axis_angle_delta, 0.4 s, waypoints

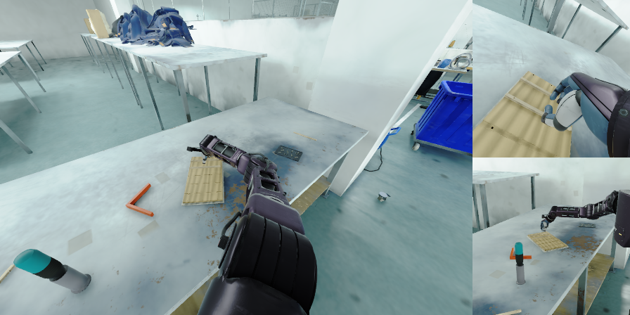R 448 -630 65, 21 8 -97, 37 -93 1, 5, tips 15 27 91, 15 52 91, 6 37 62, -9 35 54, -18 34 48. Base. Head -70 39. Camera 79 -84 606, 26 -73 -63, -94 -33 0

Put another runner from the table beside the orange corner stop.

position: -0.1 0.0 0.2; rotation: 0.72 0.69 -0.07 0.6; gripper: 0.5; thumb: 0.0 0.0 0.0; index: 0.0 -0.1 0.0; middle: 0.0 0.0 0.0; ring: 0.0 -0.1 0.2; little: 0.0 -0.1 0.2
base: 0.0 0.0 0.0
head: 0.1 0.0
